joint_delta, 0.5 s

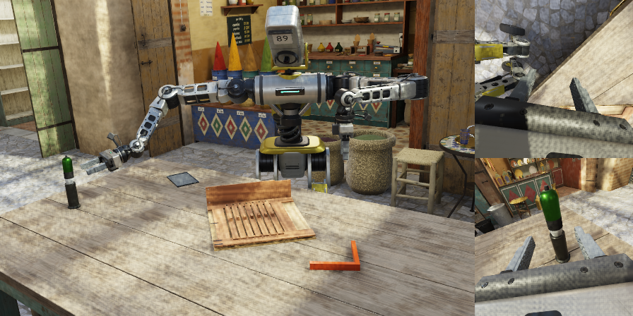R joints 29 90 -66 75 -24 -38 -43, 413 -772 138, 63 -75 -18, -76 -65 1, 70. L joints 96 59 -95 131 92 -88 -18, 332 199 151, 1 0 -100, 100 0 1, 60. Torso joints 359. Base. Camera 1986 33 677, -94 -13 -30, -12 99 -6

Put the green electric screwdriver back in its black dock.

done
